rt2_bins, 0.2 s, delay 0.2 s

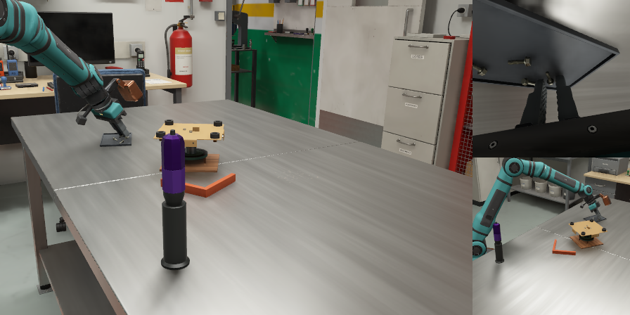R 641 692 19, 53 21 -82, -36 93 0, 14. Base. Camera 198 -794 398, 49 82 -29, 86 -51 2

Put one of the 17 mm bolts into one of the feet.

0 128 129 128 128 128 128 255 128 128 128
